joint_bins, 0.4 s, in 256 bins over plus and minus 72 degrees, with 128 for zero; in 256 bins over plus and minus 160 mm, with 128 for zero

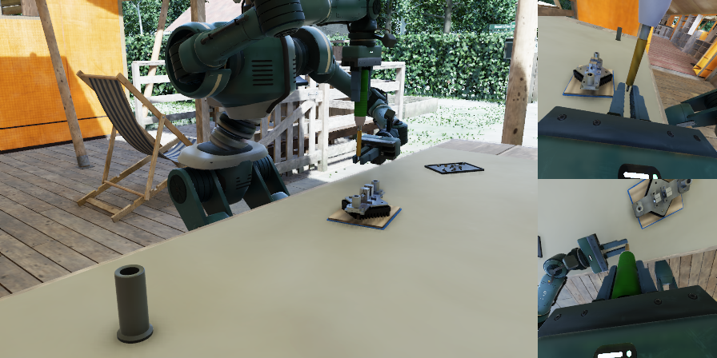R joints 108 6 -86 98 -71 93 92, 349 57 254, 0 0 -100, 1 -100 0, 31. L joints 25 58 -54 114 -43 38 -90, 350 66 93, 4 -98 -18, -100 -4 0, 11. Torso joints 327. Base. Camera 1005 -1003 379, -65 71 -26, 74 67 -1

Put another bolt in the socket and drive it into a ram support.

128 131 128 126 128 129 123 0 127 136 133 127 130 135 122 25 128 128 128 128
